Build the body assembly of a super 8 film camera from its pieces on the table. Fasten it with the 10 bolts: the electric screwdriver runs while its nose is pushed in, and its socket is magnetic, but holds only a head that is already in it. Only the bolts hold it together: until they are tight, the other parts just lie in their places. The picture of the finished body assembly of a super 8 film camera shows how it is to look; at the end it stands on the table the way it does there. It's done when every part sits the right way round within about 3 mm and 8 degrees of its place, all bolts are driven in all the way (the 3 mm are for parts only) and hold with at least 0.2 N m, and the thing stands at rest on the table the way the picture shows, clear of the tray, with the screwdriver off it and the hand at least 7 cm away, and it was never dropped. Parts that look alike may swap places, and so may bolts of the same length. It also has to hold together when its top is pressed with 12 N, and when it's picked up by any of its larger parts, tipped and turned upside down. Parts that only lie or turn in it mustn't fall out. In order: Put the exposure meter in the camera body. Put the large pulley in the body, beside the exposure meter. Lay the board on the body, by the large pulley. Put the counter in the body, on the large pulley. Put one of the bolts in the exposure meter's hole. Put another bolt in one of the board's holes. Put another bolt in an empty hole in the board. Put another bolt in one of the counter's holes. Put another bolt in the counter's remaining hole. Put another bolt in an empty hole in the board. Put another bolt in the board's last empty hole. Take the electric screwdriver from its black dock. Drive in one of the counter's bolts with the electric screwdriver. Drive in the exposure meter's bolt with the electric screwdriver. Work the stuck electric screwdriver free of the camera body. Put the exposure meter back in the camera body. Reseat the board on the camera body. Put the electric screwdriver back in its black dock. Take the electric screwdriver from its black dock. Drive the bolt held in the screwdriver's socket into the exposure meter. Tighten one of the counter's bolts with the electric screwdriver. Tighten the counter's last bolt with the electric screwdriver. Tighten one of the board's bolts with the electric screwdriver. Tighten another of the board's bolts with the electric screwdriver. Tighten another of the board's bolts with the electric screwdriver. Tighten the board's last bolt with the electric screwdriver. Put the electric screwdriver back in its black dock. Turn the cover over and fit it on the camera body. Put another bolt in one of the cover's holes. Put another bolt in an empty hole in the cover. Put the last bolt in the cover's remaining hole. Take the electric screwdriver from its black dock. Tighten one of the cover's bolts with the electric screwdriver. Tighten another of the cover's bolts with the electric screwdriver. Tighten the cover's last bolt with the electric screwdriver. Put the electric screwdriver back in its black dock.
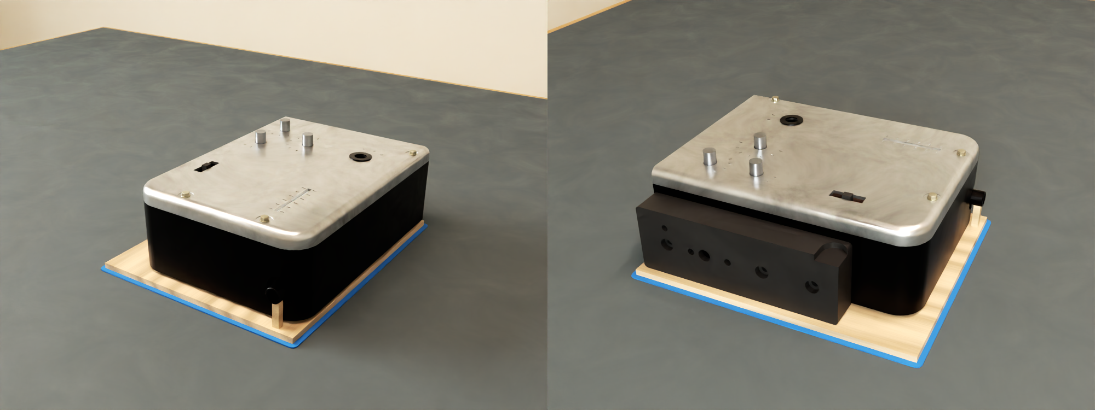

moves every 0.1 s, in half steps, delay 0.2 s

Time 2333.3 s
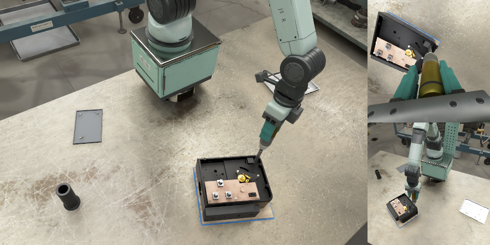C553 R572654358500600492570506571042e534539407

hold
R500500500500502500500
R500500500499514498500
R501502502501526497500
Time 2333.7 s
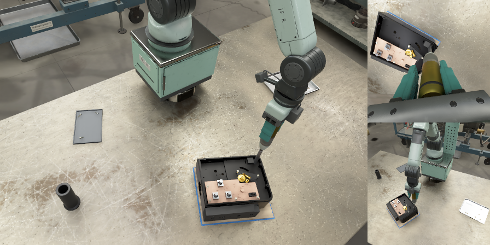C553 R572654358500600492570506571042e534539407

R501502502501532497500
R501502502501534497500
R501502502501534497500
R502504503501534497500
